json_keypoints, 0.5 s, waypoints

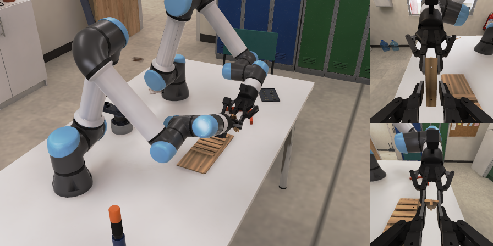R 552 -22 198, 1 91 -42, 100 0 1, 22. L 553 37 180, -2 -90 -43, -100 2 0, 30. Camera 1014 -1300 1013, -40 76 -52, 89 45 -2
{"right": {"points": [550.8, -130.7, 247.9, 531.3, -21.6, 197.3, 572.9, -21.8, 197.9]}, "left": {"points": [555.2, 145.5, 230.8, 528.0, 37.5, 179.6, 577.7, 36.5, 179.5]}}

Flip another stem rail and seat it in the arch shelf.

{"right": {"points": [550.9, -130.6, 247.9, 533.8, -21.5, 197.4, 570.6, -21.7, 198.0]}, "left": {"points": [555.2, 143.8, 229.5, 528.2, 35.7, 178.5, 577.9, 34.7, 178.6]}}
